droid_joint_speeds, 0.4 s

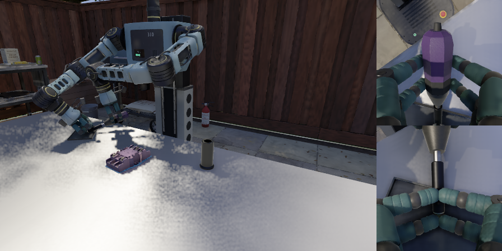R joints 48 26 -61 68 92 -97 -20, 410 -97 11, -54 39 -75, 58 82 0, 0, tips 19 -7 108, 19 6 108, -19 6 106, -19 -7 107. L joints 66 6 -90 93 77 -98 -37, 319 -34 54, -21 15 -97, 57 82 0, 27, tips 18 20 130, 19 -23 131, -19 -23 131, -19 20 130. Torso joints 670. Base. Camera 998 734 375, -82 -47 -34, -50 87 1

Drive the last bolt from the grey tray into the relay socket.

[0.00, 0.00, 0.00, 0.00, 0.00, 0.00, 0.00, 0.90, 0.000, -0.021, 0.003, 0.000, 0.024, 0.006, 0.000, 0.023, 0.008, 0.000, -0.023, 0.007, 0.00, 0.00, 0.00, 0.00, 0.00, 0.00, 0.00, 0.89, 0.003, 0.000, 0.000, 0.000, 0.000, 0.000, 0.000, 0.000, 0.000, 0.000, 0.000, 0.003, 0.000, 0.000, 0.000, 0.000]
